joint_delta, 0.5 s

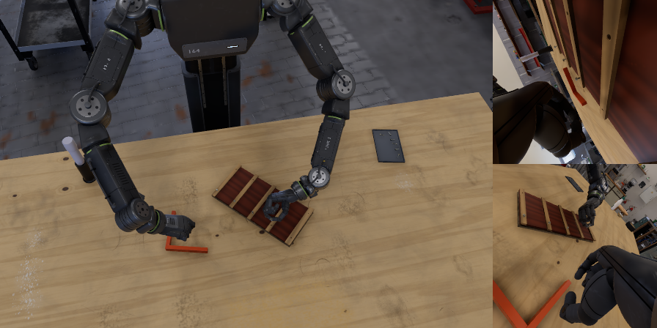R joints 72 33 -99 54 130 -58 -88, 575 -182 108, -1 0 -100, 0 100 0, 12, tips 14 22 90, 14 56 92, 5 36 62, -8 34 55, -18 33 50. L joints 40 33 -67 62 -38 42 -1, 565 94 61, 76 -50 -42, 57 82 5, 0, tips 15 -33 90, 16 -43 92, 5 -37 59, -8 -34 52, -18 -33 47. Torso joints 795. Base. Camera 1077 -85 1200, -54 11 -84, 18 98 1

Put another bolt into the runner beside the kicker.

Rt500500500i501501500m500500500r500500500l500500500 L491468511438507526463500t500499500i500502499m500500500r500500500l500500500 B500500500
